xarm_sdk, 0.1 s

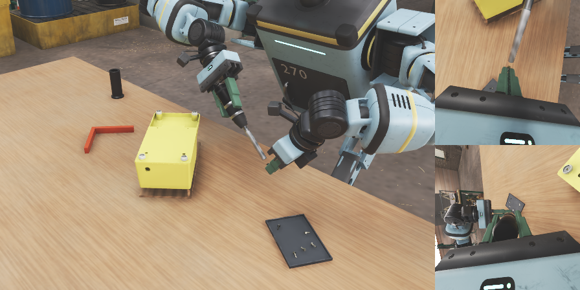R 516 60 236, 34 74 -59, 18 -66 -73, 32. L 510 189 130, 0 -56 -83, -100 0 1, 2. Base. Camera 1160 668 656, -61 -61 -51, -71 70 0
right.set_servo_cartesian([515.5, 59.9, 235.8, -128.8, -20.8, -8.8])
right.set_gripper_position(251)
left.set_servo_cartesian([510.1, 188.7, 130.3, 179.5, -34.1, -89.5])
left.set_gripper_position(19)
base.move(0.0, 0.0, 0.0)

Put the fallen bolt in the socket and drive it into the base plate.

right.set_servo_cartesian([514.9, 64.7, 231.3, -128.9, -20.8, -9.0])
right.set_gripper_position(2)
left.set_servo_cartesian([510.1, 188.8, 130.4, 179.5, -34.1, -89.5])
left.set_gripper_position(42)
base.move(0.0, 0.1, 0.0)
